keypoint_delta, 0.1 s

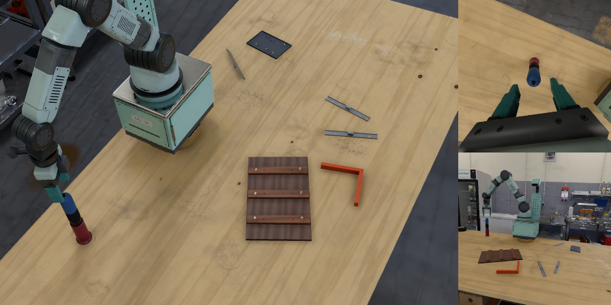R -524 1214 914, 0 100 0, 1 0 100, 62. Camera 1465, -5 77 64, 100 6 0

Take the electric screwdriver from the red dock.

R500500500
